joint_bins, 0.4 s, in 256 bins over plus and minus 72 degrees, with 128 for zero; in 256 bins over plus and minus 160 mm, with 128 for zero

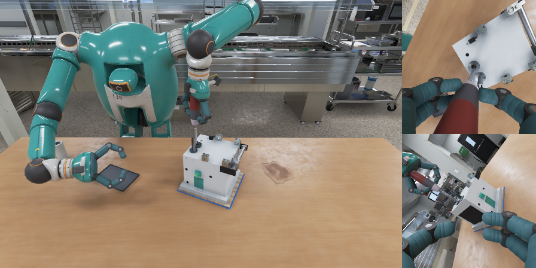R joints 65 17 -33 49 -53 74 -130, 528 92 159, -22 97 -7, 61 8 -79, 34, tips 0 -26 130, 12 25 131, -12 25 131. L joints 130 84 -115 106 -61 80 70, 424 305 262, -12 -5 -99, 83 54 -13, 21, tips 0 19 129, 12 -17 130, -12 -21 129. Torso joints 460. Base. Camera 1057 323 607, -84 0 -54, 0 100 0

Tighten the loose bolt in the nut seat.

128 128 128 128 128 128 128 67 128 128 128 128 128 128 128 128 128 127 128 128 128 128 127 128 11 128 128 127 128 128 129 128 128 128 128 128 128 128
